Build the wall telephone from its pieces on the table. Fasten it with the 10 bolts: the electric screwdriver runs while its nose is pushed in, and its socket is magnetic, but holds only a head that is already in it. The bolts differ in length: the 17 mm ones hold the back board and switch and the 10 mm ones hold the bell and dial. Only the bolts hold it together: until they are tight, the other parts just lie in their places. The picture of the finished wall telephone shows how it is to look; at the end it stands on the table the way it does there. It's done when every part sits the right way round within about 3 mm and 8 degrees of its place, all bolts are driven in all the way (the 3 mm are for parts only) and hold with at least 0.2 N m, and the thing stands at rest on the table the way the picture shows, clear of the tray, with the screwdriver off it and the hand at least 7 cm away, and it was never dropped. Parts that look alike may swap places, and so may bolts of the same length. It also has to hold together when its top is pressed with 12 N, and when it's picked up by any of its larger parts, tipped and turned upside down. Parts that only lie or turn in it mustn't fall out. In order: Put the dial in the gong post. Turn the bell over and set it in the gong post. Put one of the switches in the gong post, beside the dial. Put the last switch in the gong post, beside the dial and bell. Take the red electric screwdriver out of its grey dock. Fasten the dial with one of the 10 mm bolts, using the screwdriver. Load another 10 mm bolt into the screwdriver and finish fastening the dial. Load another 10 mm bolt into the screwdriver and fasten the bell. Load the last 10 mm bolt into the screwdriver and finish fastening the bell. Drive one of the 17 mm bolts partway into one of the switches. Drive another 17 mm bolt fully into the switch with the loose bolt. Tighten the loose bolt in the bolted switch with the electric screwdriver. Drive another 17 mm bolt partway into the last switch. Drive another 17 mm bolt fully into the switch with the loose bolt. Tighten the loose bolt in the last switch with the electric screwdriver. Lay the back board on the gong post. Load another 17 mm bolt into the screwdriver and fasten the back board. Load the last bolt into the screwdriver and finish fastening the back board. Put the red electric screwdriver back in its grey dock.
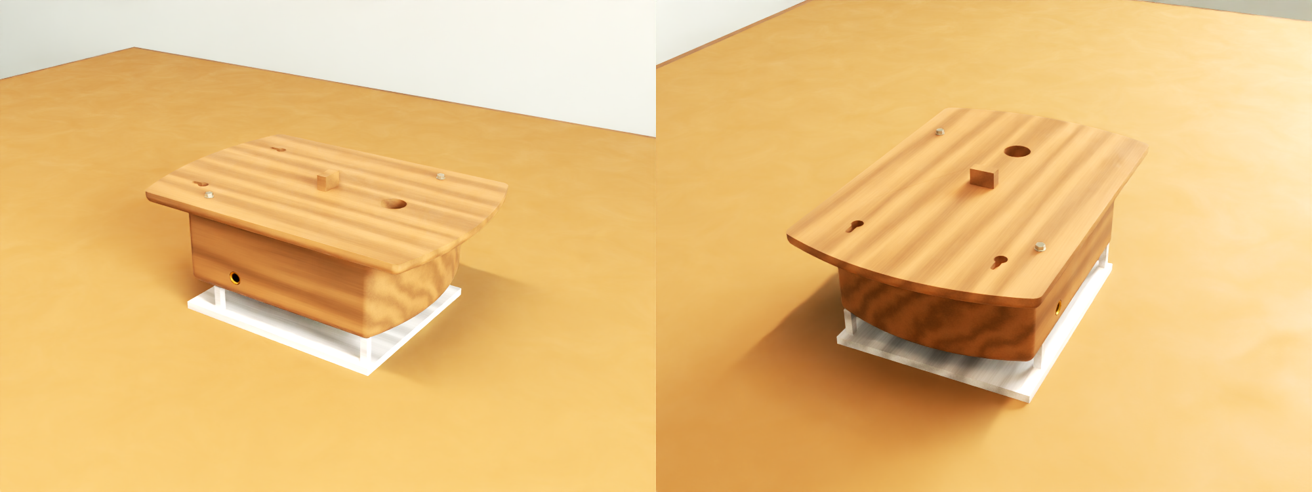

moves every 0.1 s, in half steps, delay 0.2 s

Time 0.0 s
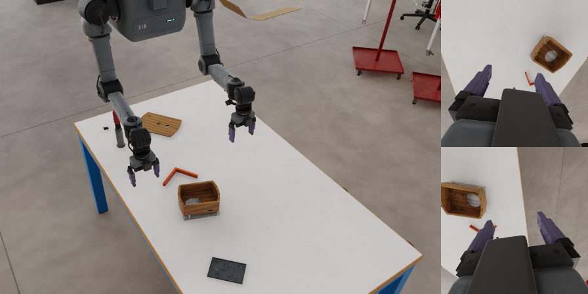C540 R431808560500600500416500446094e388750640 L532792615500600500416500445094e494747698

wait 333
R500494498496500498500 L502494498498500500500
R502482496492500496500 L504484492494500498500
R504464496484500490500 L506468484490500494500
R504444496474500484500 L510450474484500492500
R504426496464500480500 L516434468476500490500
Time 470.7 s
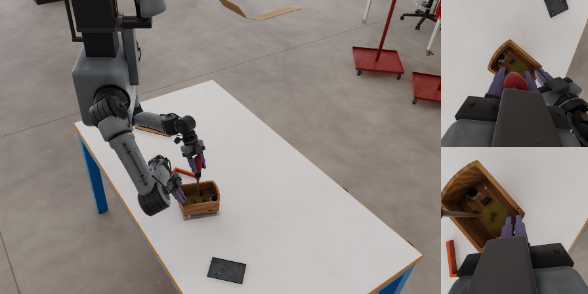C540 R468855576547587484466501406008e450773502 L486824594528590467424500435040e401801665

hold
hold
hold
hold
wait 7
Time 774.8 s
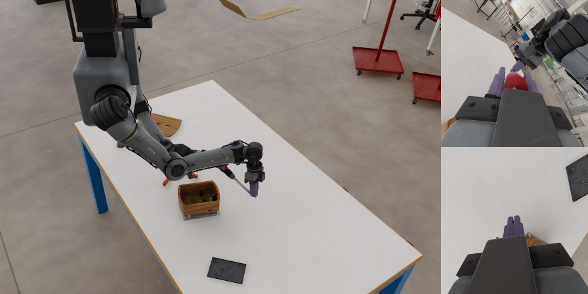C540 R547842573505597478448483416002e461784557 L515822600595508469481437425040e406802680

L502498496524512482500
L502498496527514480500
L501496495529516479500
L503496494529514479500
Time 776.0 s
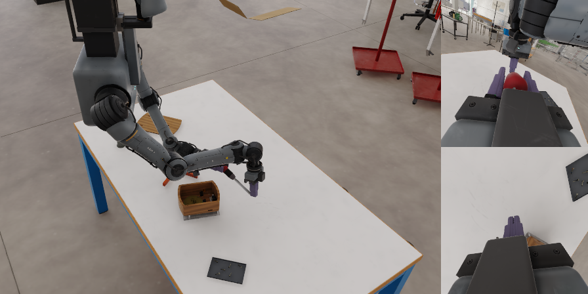C540 R547842573505597478448483416001e461784557 L514821598586497449449483416040e418798693

hold
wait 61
R500500500500500500514
R500500500500500500507
hold
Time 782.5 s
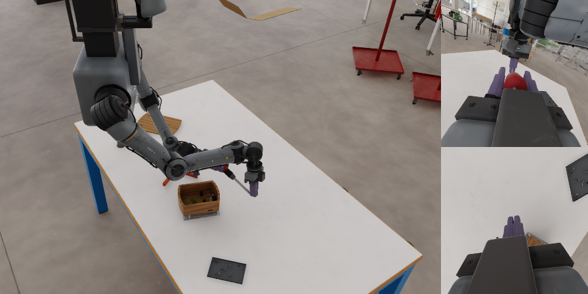C540 R547842573505597478448483416002e461784557 L515821598586497449449483416040e418798694

hold
R501494502 L497496502
R500484504 L489492509
R499472505 L483488514
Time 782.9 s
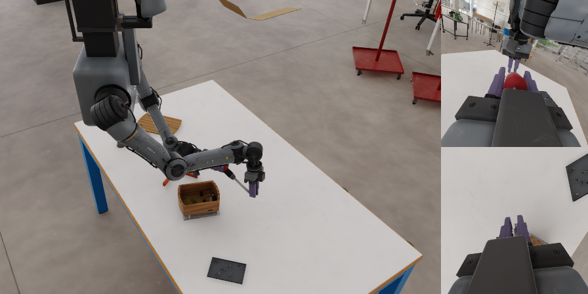C540 R547841573505597478448483416008e461784557 L514821598586497449449483416040e418798694

R500466507 L478488515
R500470504 L483490510
R501484502 L493494504
hold
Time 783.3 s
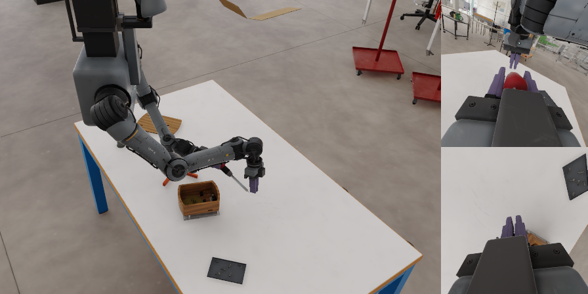C540 R547835575505597478448484416008e462783555 L510819601586497449449483416040e415797698

hold
L500498500
hold
hold
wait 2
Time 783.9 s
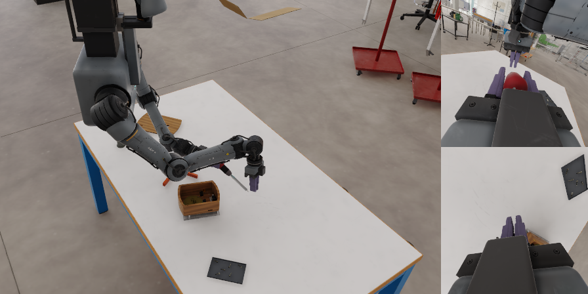C540 R547834575505597478448483416008e462783555 L510819601586497449449483416040e415797698

hold
hold
hold
hold
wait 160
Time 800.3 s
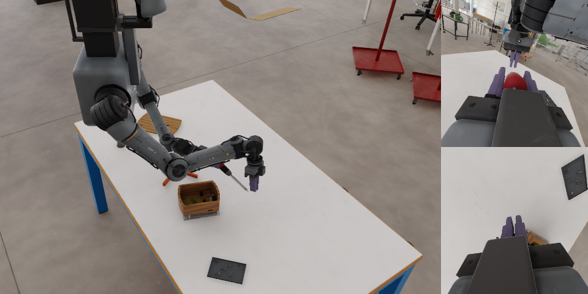C540 R547834575505597478448483416008e462783555 L510819601586497449449483416040e415797698

hold
hold
hold
hold
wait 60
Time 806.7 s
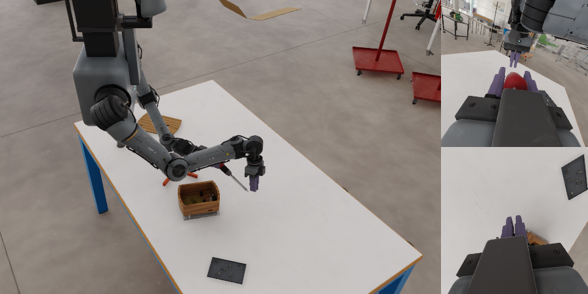C540 R547834575505597478448483416008e462783555 L510819601586497449449483416040e415797698

hold
hold
hold
hold
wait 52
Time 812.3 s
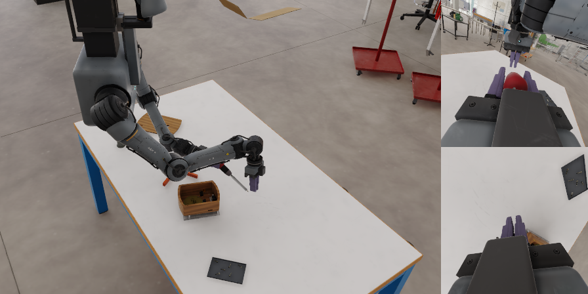C540 R547834575505597478448483416008e462783555 L510819601586497449449483416040e415797698

hold
hold
hold
hold
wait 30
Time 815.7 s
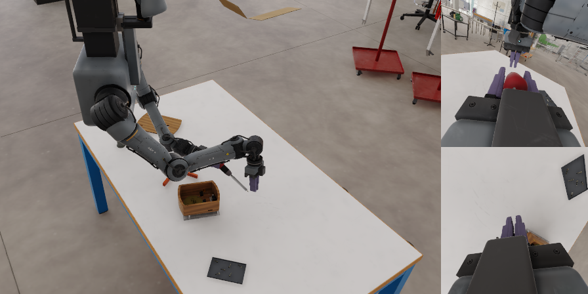C540 R547834575505597478448483416008e462783555 L510819601586497449449483416040e415797698

hold
hold
hold
hold
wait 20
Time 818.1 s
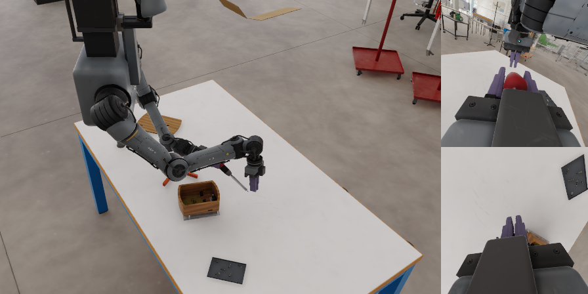C540 R547834575505597478448483416008e462783555 L510819601586497449449483416040e415797698

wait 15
R499500498
R493502492499502498500
R484502484500504496500
R470504471500504493500
R459506461501506490500
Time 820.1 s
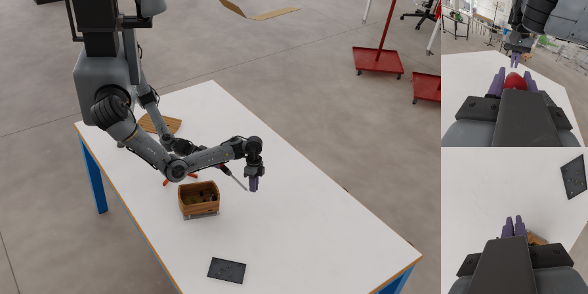C540 R545835573506597477446484417008e461785553 L510819601586497449449483416040e415797698

R449508451501508486500
R442508443503510485500
R439508438503510485500
R442508439501510486500
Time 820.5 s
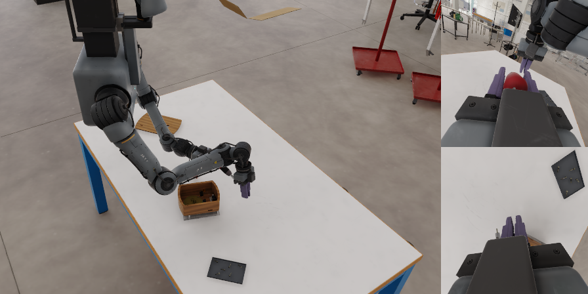C540 R534836563515596478440491420008e448792539 L510819601586497449449483416040e415797698

R449508447501508486500
R458506455500508488500
R470504469500506493500
R483502482500502496500
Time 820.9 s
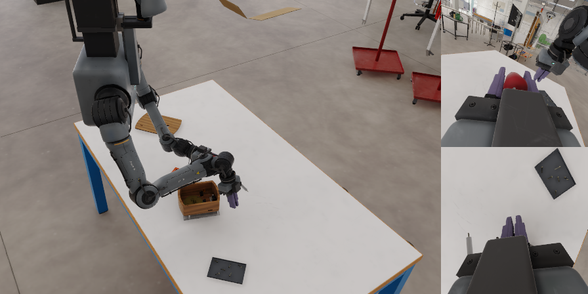C540 R522837550524595478435499424008e432795527 L510819601586497449449483416040e415797698

R492500493
hold
hold
R502500499
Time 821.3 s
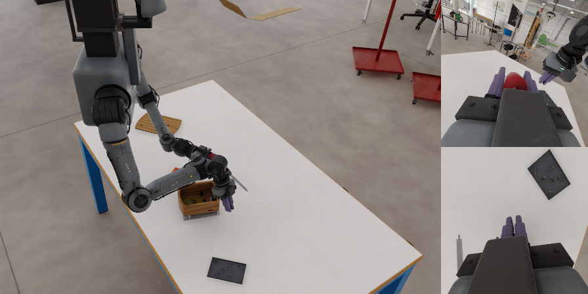C540 R520838548525594478434500425008e429795525 L510819601586497449449483416040e415797698

hold
hold
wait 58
R493502504499496498500 L502492499502500503500
R485506511501490497500 L501484497505500509500
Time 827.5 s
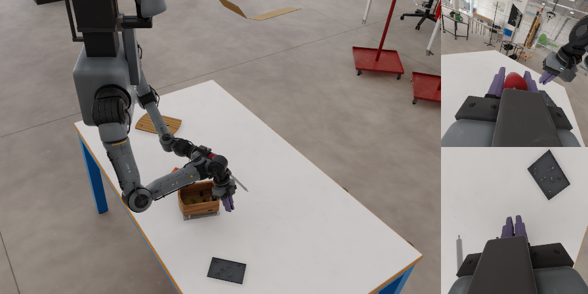C540 R520838548525594478434500425008e429795525 L510819601586497449449483416040e415797698

R470510520501480497500 L499468494512500516500
R456514528500470496500 L497454490517500522500
R444518535499462494500 L499438487523500528500
R432520542498454492500 L498430485529500534500e541492495
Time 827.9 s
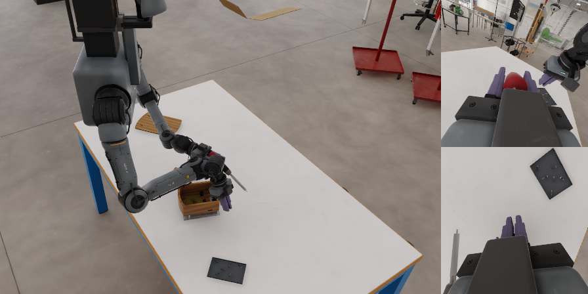C540 R515839551530594481443501418008e420797525 L510814600586509449451484414040e416796701

R427522546498450492500e387506533 L495436484531502538500
R428524548498450492500 L492452486529502539500
R430524547498450492500 L491476489529500539500
R430522543498452492500 L490500487531500538500
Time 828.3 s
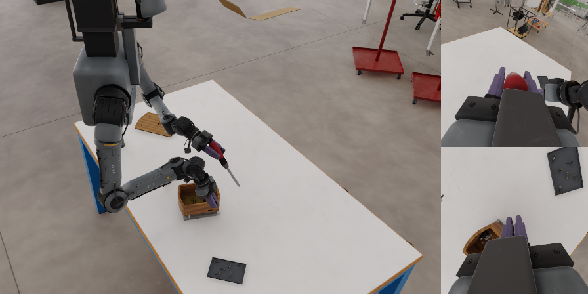C540 R500844561539592492476502403008e395798532 L509800597578544454454490412040e426795697

R439524538499458494500 L490520487531500538500
R451526531499466494500 L490532487529500539500
R469526522500476496500 L492540491525500536500
R482528513501486497500 L492544493521500529500
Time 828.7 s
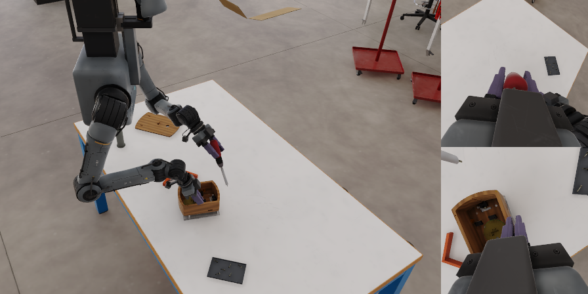C540 R486849570545589505510501401008e374793538 L507801594560574468455498411040e429797678

R492524507 L494550497515500519500
R498520504500498500500 L496554498508500509500
R498514501 L496554498505500504500
R498508501 L499548498
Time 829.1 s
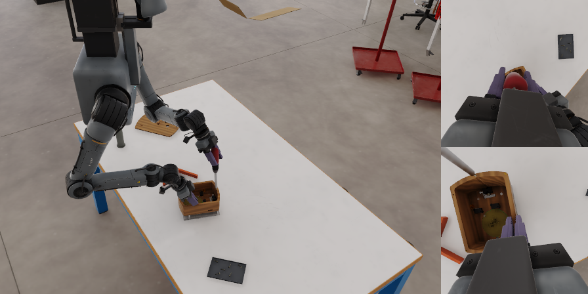C540 R482855573546588509519500402008e372792539 L505812593544588480455503411040e429797670

L501536502500500500500
L498524501
L498512501
hold
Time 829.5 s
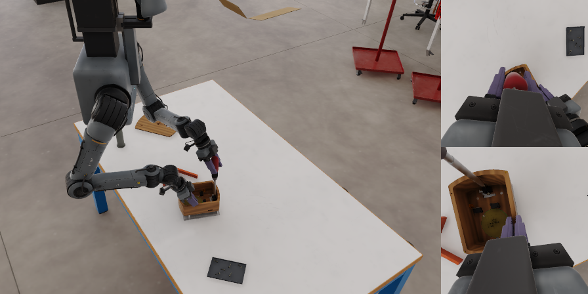C540 R482855573546588509520500402008e372792539 L505822593543588481455503411040e427798671

hold
hold
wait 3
L500498500
hold
